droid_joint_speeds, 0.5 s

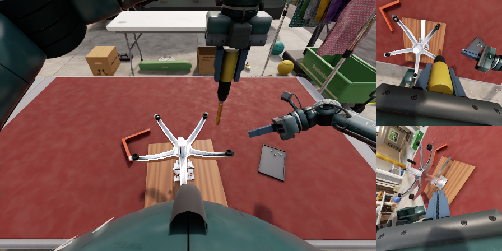R joints 52 62 -68 86 -42 62 -47, 462 -215 187, 2 88 -47, 71 -35 -61, 2. L joints 110 -5 -86 63 -73 100 70, 453 -89 409, -1 0 -100, -1 -100 0, 34. Torso joints 439. Base. Head 0 47. Camera 109 0 607, 68 0 -73, 0 -100 0

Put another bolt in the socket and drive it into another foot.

[-0.33, -0.37, 0.37, -0.07, 0.19, -0.03, -1.33, 1.00, 0.00, 0.00, 0.00, 0.00, 0.00, 0.00, 0.00, 1.00, 0.000, 0.000, 0.000, 0.000, 0.00, 0.00]
